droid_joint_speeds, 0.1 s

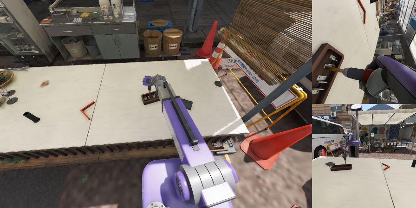R joints -9 82 102 29 -37 -98, 763 155 929, 62 -22 -75, 25 96 -7, 2, tips 14 38 120, 21 56 121, 4 55 121, -12 55 119, -27 57 107. Torso joints 683. Base. Head -5 54. Camera 30 165 1653, 58 -5 -81, -9 -100 0

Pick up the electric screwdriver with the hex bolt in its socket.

[0.00, 0.00, 0.000, 0.00, 0.00, 0.00, 1.00, 0.000, 0.000, 0.000, 0.000, 0.000, 0.000, 0.000, 0.000, 0.000, 0.000, 0.000, 0.000, 0.000, 0.000, 0.000, 0.000, 0.000, 0.000, 0.00, 0.00, 0.00]
